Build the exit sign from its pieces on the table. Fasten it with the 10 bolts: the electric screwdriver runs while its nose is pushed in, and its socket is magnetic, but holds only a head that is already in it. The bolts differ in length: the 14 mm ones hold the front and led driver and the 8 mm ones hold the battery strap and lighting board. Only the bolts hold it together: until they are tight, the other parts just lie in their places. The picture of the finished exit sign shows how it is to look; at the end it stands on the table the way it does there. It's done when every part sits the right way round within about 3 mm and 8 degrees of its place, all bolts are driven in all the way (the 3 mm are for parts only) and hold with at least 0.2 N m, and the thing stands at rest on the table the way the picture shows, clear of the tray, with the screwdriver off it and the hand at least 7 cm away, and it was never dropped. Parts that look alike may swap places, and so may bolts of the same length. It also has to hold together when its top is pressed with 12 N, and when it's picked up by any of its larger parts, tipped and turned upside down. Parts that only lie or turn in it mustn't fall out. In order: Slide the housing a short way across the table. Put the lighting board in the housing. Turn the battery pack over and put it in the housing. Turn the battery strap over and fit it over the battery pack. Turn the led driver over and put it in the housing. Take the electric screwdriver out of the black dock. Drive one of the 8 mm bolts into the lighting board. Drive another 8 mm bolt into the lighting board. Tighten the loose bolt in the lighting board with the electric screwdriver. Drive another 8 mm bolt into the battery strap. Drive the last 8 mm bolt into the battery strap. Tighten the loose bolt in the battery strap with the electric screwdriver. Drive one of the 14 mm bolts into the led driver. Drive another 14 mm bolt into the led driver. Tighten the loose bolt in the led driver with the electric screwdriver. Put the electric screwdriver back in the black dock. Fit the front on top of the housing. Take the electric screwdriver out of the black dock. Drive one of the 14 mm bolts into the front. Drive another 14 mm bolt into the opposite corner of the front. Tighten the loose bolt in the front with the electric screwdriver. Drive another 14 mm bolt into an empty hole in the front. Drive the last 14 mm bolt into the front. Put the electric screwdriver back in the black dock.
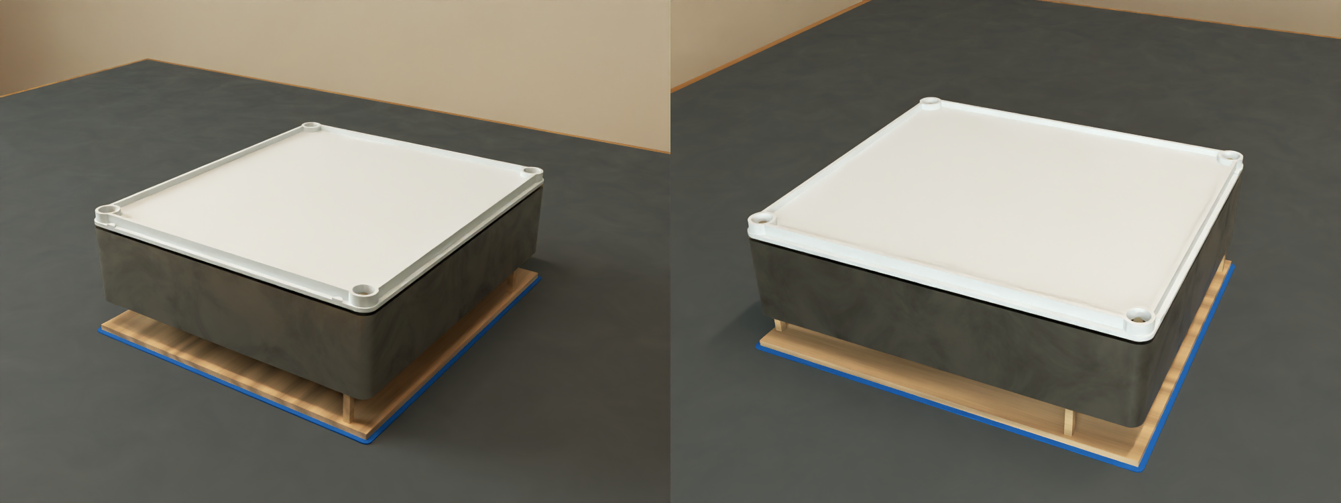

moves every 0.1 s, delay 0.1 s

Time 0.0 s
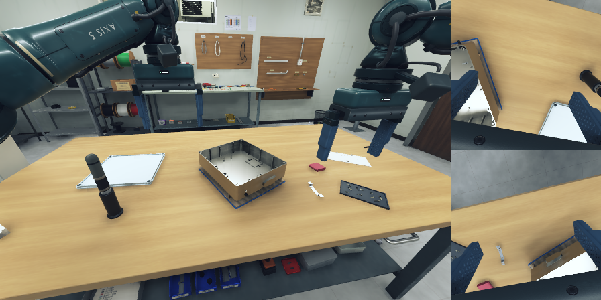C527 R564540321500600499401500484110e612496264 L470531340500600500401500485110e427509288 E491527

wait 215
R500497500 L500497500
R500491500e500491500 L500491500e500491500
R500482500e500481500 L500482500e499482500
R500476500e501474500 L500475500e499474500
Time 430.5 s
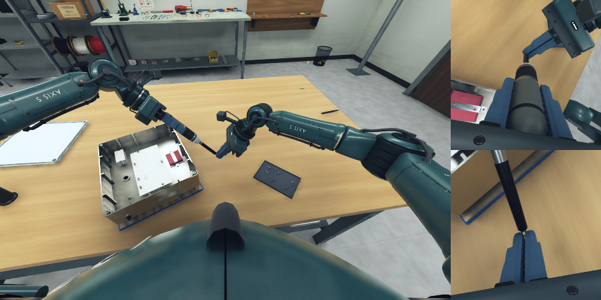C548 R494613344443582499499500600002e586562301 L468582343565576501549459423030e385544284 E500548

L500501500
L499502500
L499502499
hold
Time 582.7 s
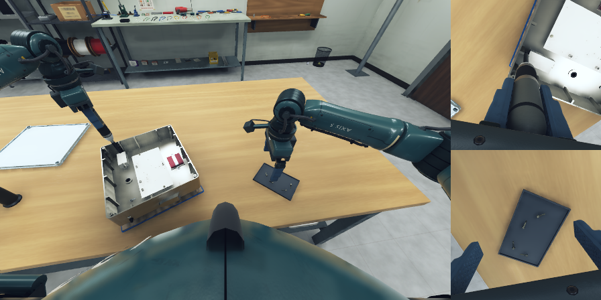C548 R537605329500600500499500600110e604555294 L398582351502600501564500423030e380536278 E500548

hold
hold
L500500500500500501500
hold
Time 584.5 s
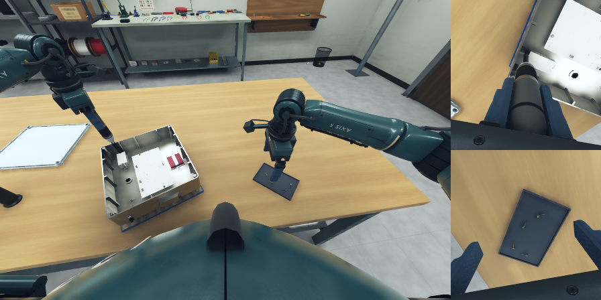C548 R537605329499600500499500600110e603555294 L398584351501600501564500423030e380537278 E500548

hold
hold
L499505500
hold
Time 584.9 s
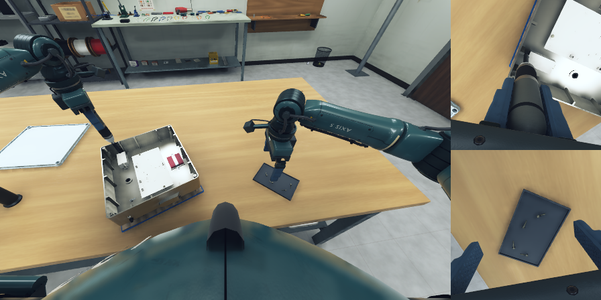C548 R537605329499600500499500600110e603555294 L398584351502600501564500423030e380537278 E500548

hold
L499505500
hold
hold
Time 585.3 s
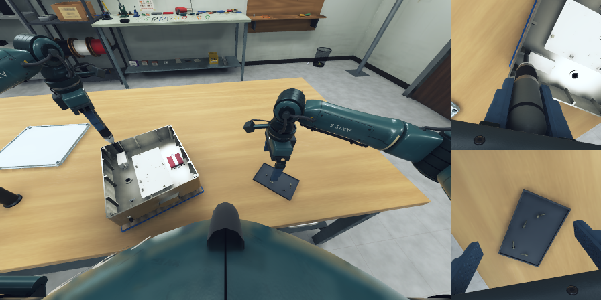C548 R537605329499600500499500600110e603555294 L398584351502600501564500423030e380537278 E500548

hold
L499505499
hold
hold
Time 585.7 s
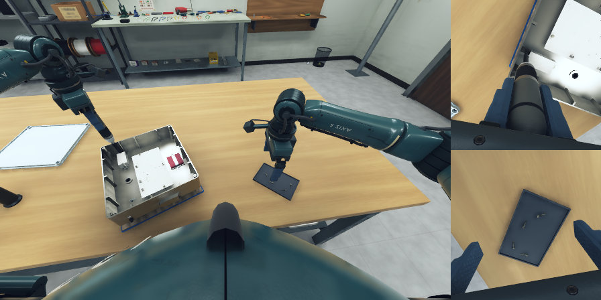C548 R537605329499600500499500600110e603555294 L398584351502600502564500423030e379537278 E500548

L499505500
hold
L500505500
L500505500
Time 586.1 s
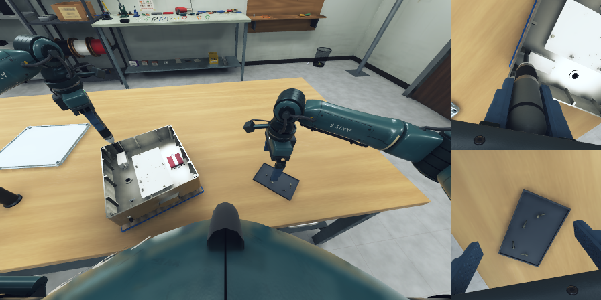C548 R537605329499600500499500600110e603555294 L398584351502600502564500423030e379537278 E500548

hold
L499505501
hold
hold
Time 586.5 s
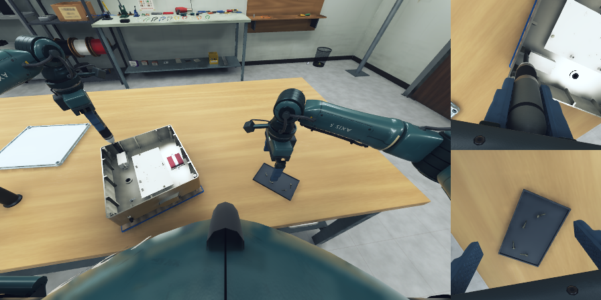C548 R537605329499600500499500600110e603555294 L398584351502600501564500423030e380537278 E500548

L500505500
hold
L499505500
L499505500
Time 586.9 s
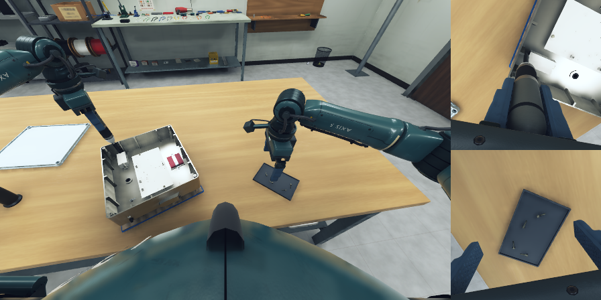C548 R537605329499600500499500600110e603555294 L398584351502600501564500423030e380537278 E500548

hold
hold
hold
hold
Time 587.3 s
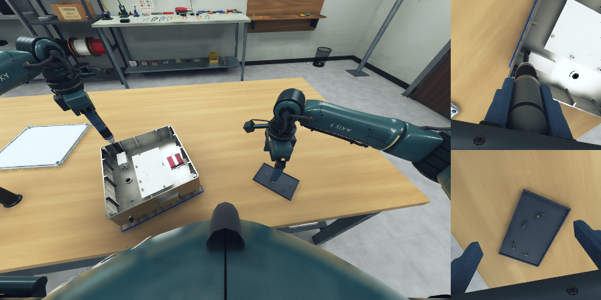C548 R537605329499600500499500600110e603555294 L398585351502600501564500423030e380537278 E500548

hold
hold
hold
hold
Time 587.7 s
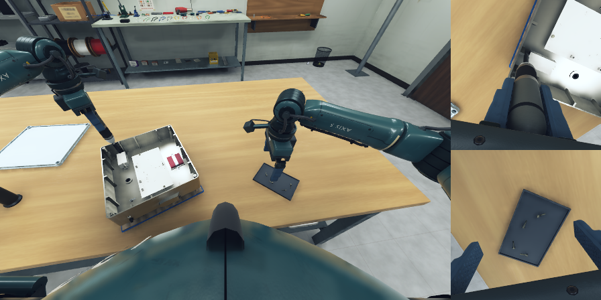C548 R537605329499600500499500600110e603555294 L398585351502600501564500423030e380537278 E500548

hold
hold
hold
hold
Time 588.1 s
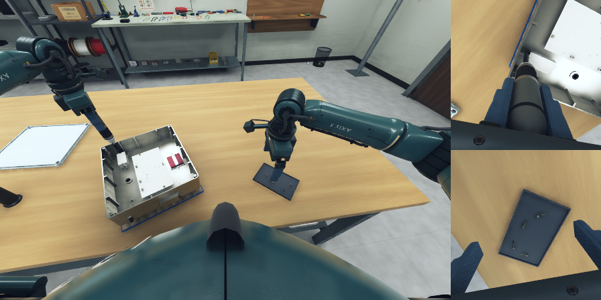C548 R537605329499600500499500600110e603555294 L398585351502600501564500423030e380537278 E500548

hold
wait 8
L499503500
L499501499
L500495499
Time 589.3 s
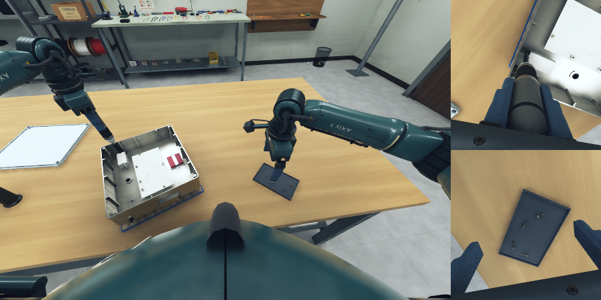C548 R537605329499600500499500600110e603555294 L398585351502600501564500423030e380537278 E500548

L501490499
L504484494
L509480486
L513485477
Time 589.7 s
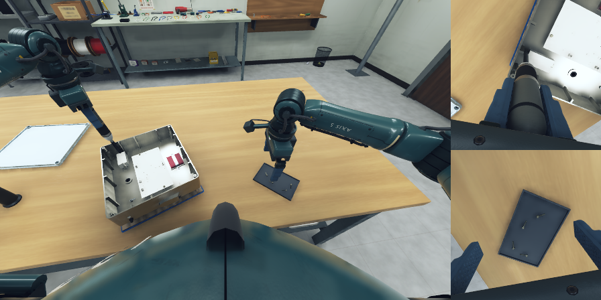C548 R537605329500600499499501600110e604555294 L399580350500600503564502424030e379536277 E500548

L517491469
L516496475
L514500480499500500500
L509503487
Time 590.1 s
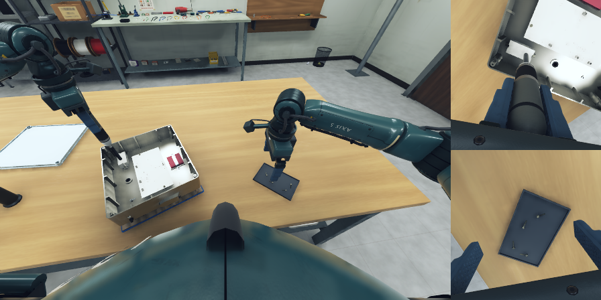C548 R537605329500600500499500600110e604555294 L405577340501600501564500423030e376535271 E500548

L505503494
L502503498
hold
hold
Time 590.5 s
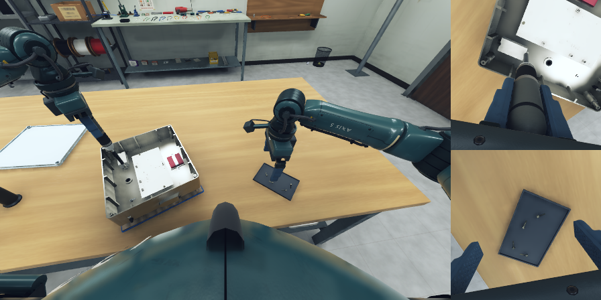C548 R537605329500600500499500600110e604555294 L407579337501600501564500423030e375536270 E500548

hold
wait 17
L500501499
L501504498
L501506498
